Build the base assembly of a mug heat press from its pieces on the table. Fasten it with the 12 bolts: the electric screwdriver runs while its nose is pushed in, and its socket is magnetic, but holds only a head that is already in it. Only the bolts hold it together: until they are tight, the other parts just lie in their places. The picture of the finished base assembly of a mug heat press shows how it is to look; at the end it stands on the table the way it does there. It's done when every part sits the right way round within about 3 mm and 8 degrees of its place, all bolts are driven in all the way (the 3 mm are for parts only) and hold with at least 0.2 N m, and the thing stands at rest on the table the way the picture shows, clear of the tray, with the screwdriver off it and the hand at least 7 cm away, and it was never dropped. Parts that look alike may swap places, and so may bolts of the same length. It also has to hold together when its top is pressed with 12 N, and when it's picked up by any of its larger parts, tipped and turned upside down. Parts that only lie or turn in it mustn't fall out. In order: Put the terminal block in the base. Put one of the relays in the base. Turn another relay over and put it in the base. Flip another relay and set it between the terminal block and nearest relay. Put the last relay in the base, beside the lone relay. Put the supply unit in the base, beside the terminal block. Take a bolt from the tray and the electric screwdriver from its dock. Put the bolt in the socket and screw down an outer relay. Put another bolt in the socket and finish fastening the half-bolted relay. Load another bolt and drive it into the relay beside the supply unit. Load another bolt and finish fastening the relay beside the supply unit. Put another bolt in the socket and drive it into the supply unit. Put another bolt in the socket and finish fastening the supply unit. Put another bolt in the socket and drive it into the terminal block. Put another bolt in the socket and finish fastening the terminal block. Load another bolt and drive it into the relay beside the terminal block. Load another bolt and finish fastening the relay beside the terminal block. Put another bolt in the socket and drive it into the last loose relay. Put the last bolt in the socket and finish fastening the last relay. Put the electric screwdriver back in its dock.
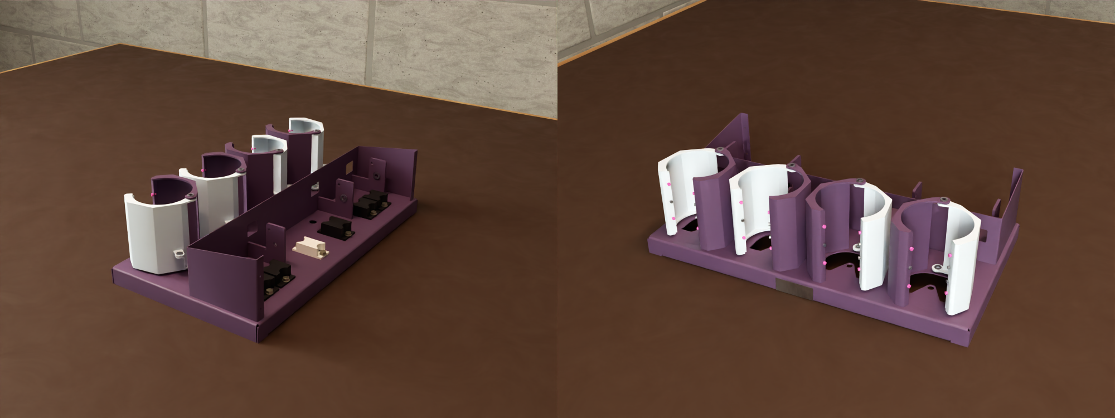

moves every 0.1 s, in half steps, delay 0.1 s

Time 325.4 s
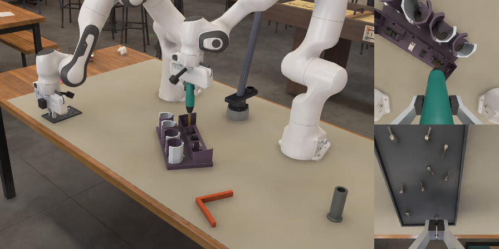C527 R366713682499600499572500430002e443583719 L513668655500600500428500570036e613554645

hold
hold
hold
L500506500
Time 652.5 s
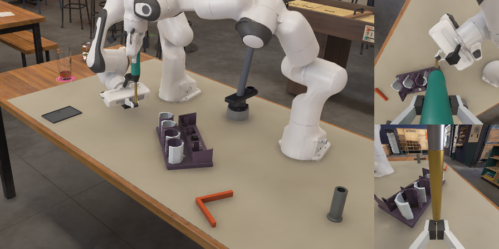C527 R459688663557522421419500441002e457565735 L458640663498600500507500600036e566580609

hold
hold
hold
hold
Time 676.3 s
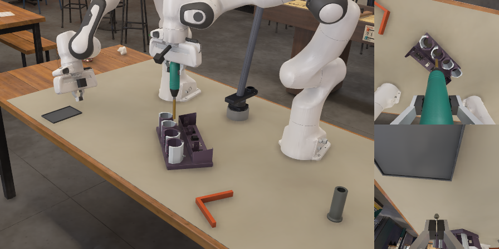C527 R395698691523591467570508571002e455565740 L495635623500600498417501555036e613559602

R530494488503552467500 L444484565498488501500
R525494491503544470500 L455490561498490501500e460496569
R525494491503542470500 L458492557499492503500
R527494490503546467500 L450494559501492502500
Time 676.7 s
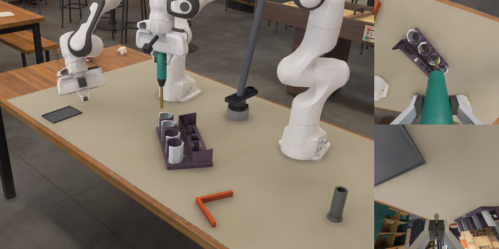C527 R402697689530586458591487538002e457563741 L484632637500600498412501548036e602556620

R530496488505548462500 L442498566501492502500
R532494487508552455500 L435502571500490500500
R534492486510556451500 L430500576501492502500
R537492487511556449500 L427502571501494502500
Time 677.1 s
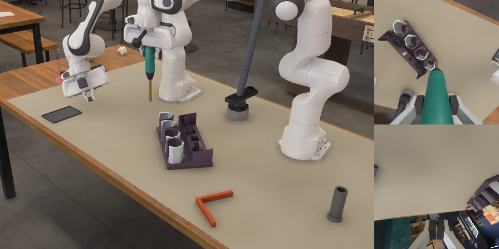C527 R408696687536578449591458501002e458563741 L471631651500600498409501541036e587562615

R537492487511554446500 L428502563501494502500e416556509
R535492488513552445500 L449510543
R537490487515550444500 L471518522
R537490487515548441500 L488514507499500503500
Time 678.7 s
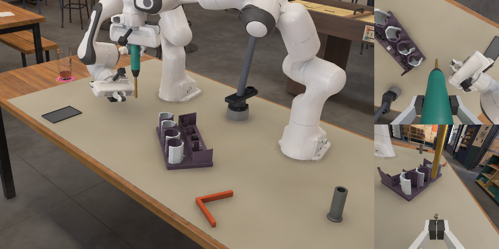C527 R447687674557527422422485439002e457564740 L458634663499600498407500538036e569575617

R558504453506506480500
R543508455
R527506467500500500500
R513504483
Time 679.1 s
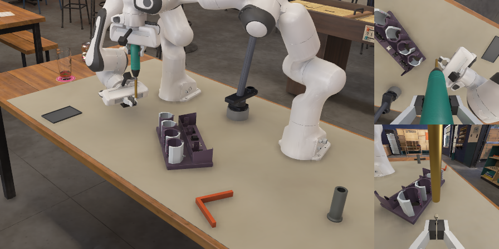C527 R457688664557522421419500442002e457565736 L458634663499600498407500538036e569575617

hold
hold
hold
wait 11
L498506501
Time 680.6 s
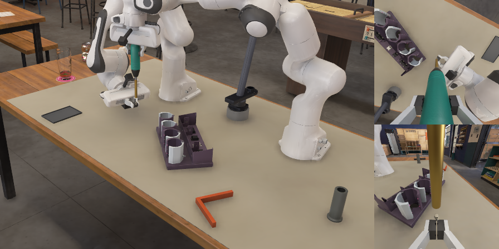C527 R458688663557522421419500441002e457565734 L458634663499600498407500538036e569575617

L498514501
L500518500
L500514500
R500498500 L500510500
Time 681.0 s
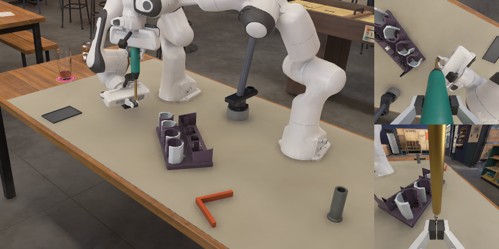C527 R458688663557522421419500441002e457565734 L458637663499600498407500538036e568575617

L501506502
L501502502
L500502500
hold
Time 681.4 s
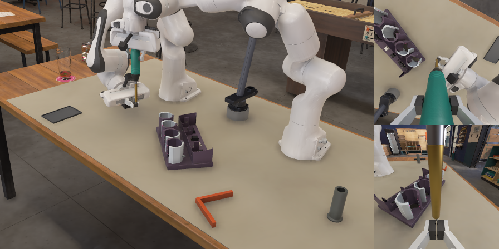C527 R458688663557522421419500441002e458565735 L458639663499600498408500538036e568575616

hold
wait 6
L498500501500502500500
L500500500500522500500
L500500500500544500500
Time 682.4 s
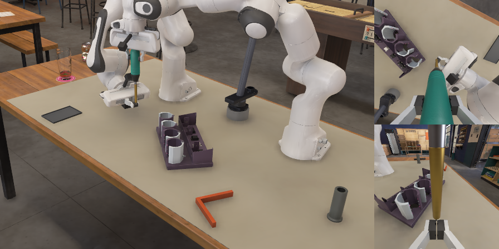C527 R458688663557522421419500441002e458565734 L458639663500600498408500540036e568576616

L500498500500554500500e497508483
L500500500500554500500
L502498499502554499500
L502498499500554500500
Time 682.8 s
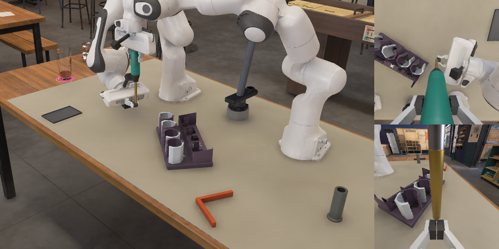C527 R459688663557522421419500441001e458565734 L458639663499600499435500576036e567577613

L500500500500554500500
L501500502500554500500
L501500502500554500500e495512484
L500498500500554500500
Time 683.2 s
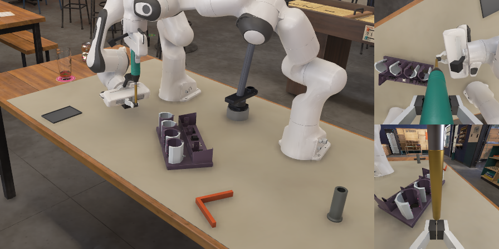C527 R458688663557522421419500442001e458565734 L458639663498600499466500594036e567578612

L500500500502554499500
L500500500502552499500
L501500502500534500500
L501500502
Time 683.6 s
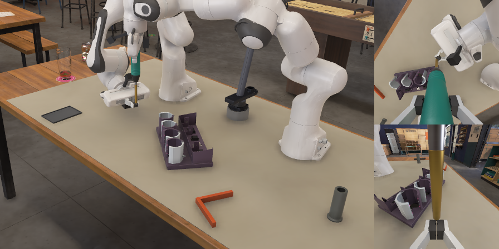C527 R459688663557522421419500442001e458565734 L458640663498600500505500600036e566580609

L501500502500502500500
L500500500502500499500
hold
hold
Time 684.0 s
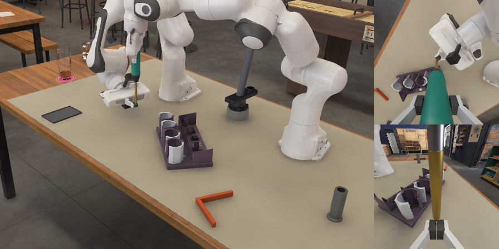C527 R459688663557522421419500441001e457565734 L458640663498600499507501600036e566580609

hold
hold
hold
hold
hold
L500500500
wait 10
R499500498500500500514
R499500498500500500507
hold
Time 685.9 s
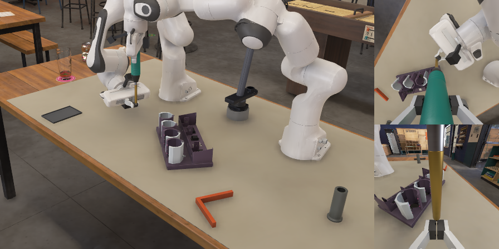C527 R458688663557522421419500441002e457565734 L458640663498600499507501600036e566580609

hold
hold
R495498508500500504500
R487496520500498512500
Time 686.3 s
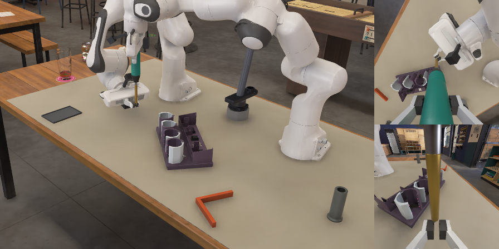C527 R458688663557522421419500441007e457565734 L458640663498600500507500600036e566580608

R474492535502492529500
R464488548504486552533
R458482550505478570500 L507496496
R460478546507472576500 L517496485500502500500
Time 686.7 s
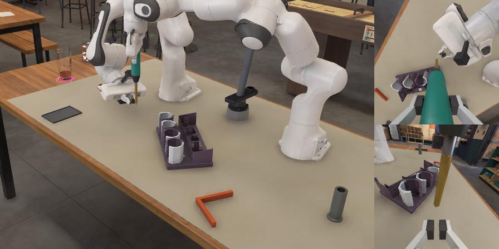C527 R454687670555535424424483437008e465560739 L458640663498600500507500600036e566580608

R465474538509466575500 L535494469
R466472533512460573500 L555494452e557466460
R465470531515456570500 L572494441
R465470531518452567500 L581494433
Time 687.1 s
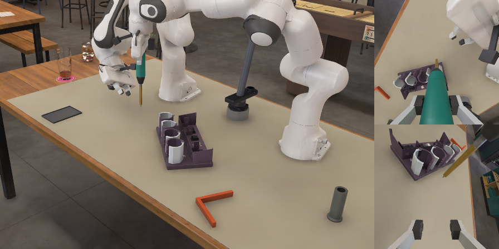C527 R445682678544565439459454421040e484554747 L465640658498600500508500600036e573576604

R465472531520448563500 L586492433499496498500e591460465
R465472531522444559500 L586494433499492498500
R463472535524442554500 L586494433501482497500
R461470536528440549500 L586492433501472497500e592486467
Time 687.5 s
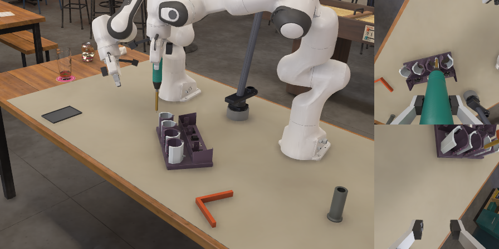C527 R438676685527589463513458410040e498553752 L483639644497600499505501600036e593567596

R458464538532440544500 L586492433501464497500
R457456541533440538500 L584492434501458497500
R462460538527452528500e542506500 L584498434501452497500
R470468528518470517500 L582508435499446498500
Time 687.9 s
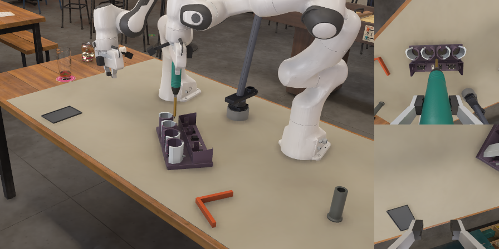C527 R428667694505600493564492424040e509554755 L503638628498600499476500597036e618566587

R482482516510486508500 L579524437500446500500
R491492505505496504500 L575542442502450499500
L567558445502456499500
L559568452500464500500
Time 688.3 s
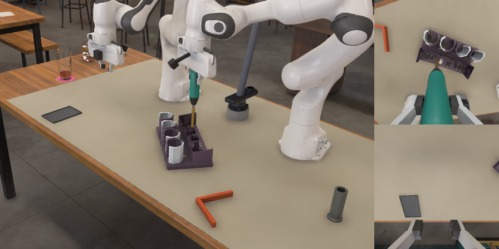C527 R424663697500600499572500430040e511554754 L517643617498600499445500583036e632568584

L547568462499474498500
L531562474500484500500
L516550488
L506538494
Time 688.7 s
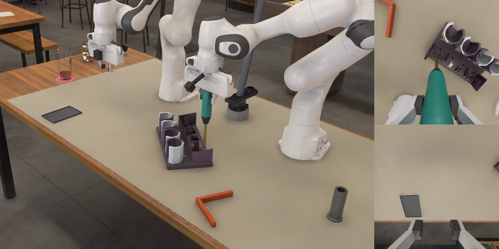C527 R424663697499600500572500430040e511554754 L528659608498600499428500570036e639569585

L500522500
L500508500
L500498500500500500500
hold
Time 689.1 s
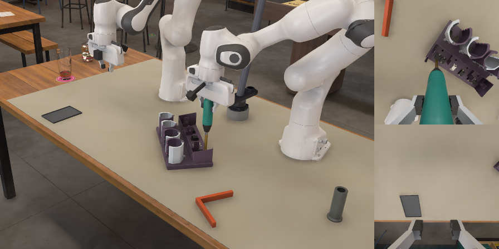C527 R424663697499600500572501430040e511554754 L528664608498600498429500570036e637569585

hold
hold
hold
hold
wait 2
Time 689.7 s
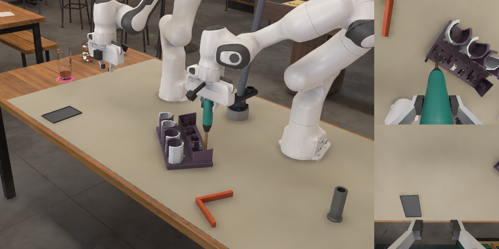C527 R424663697499600500572500430040e511554754 L528663608498600499429500570036e638569585

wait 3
L500502500
L502504499
L503504501
L501504502
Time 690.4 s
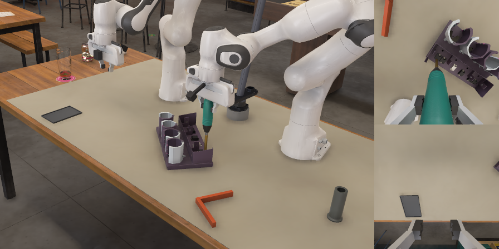C527 R424663697499600500572500430040e511554754 L528664608498600499429500570036e637569585

L500504500
L500504500
L500502500
hold
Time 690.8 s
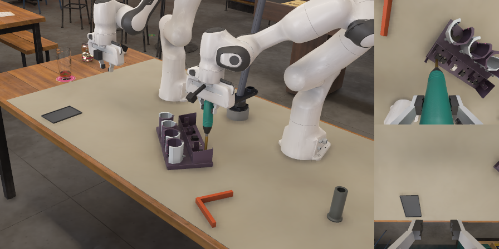C527 R424663697499600500572500430040e511554754 L528665608499600499428500570036e637568585

hold
hold
L500498500
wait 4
L500500500
L501504502
L501508502
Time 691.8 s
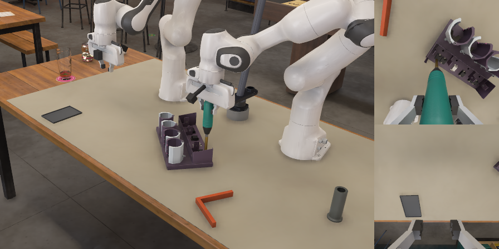C527 R424663697499600500572500430040e511554754 L528666608498600499428500570036e637568585

L500508500
L500510500
hold
hold
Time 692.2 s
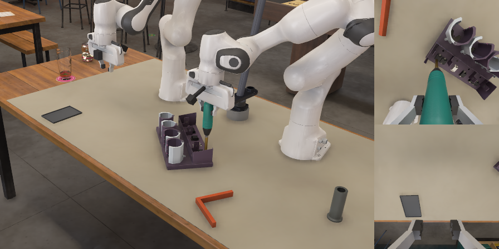C527 R424663697499600500572500430040e511554754 L528667608499600498429500570036e635568585

L502506499
hold
L502508499
hold
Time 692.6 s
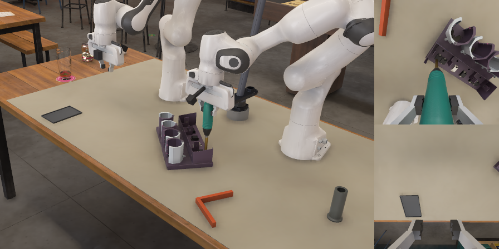C527 R424663697499600500572500430040e511554754 L528667608499600498429500570036e635568585

hold
L500506500
hold
L502506499
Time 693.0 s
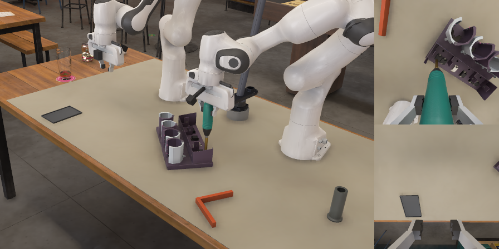C527 R424663697499600500572500430040e511554754 L528668608499600498429501570036e635568585

hold
L503506501
hold
hold
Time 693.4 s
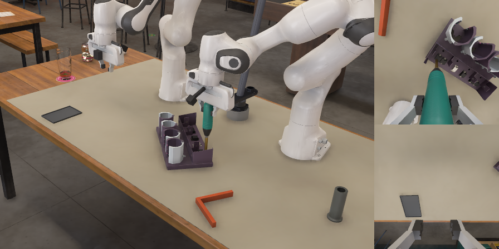C527 R424663697499600500572500430040e511554754 L528668608499600498429500570036e635568585

L502508499
hold
hold
hold
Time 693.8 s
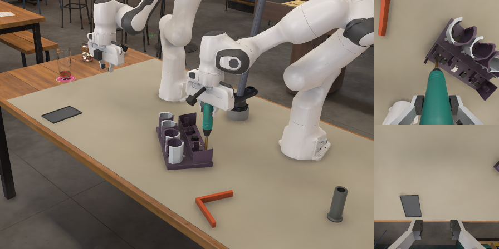C527 R424663697499600500572500430040e511554754 L528668608499600498429500570036e635568585

hold
hold
hold
hold
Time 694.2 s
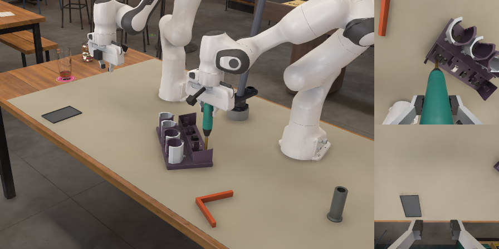C527 R424663697499600500572500430040e511554754 L528668608499600498429500570036e635568585

hold
hold
hold
hold
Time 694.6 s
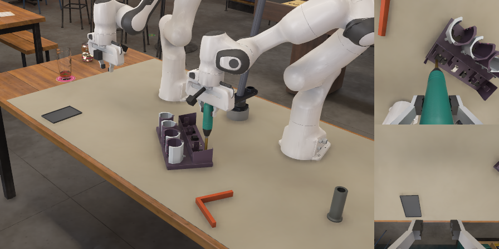C527 R424663697499600500572500430040e511554754 L528668608499600498429500570036e635568585

hold
hold
hold
hold
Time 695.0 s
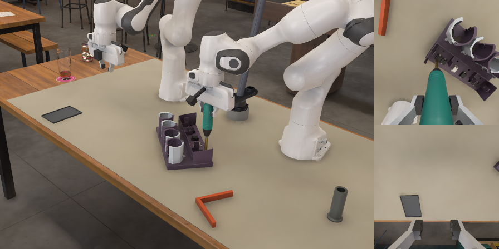C527 R424663697499600500572500430040e511554754 L528668608499600498428500570036e635568585

hold
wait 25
L502498499
L502488499
L502476499
